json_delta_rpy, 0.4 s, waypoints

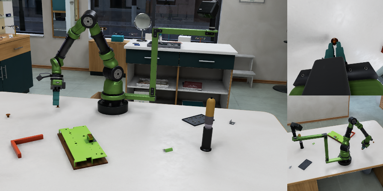R 109 -286 54, 32 6 -95, 82 48 31, 10. Camera 1586 345 612, -95 -10 -31, -12 99 4

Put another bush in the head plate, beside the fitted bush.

{"arm": {"position": {"x": 60.8, "y": -7.7, "z": 2.4}, "rotation": {"roll": -11.6, "pitch": -16.0, "yaw": 22.9}, "grip": 0.09}}
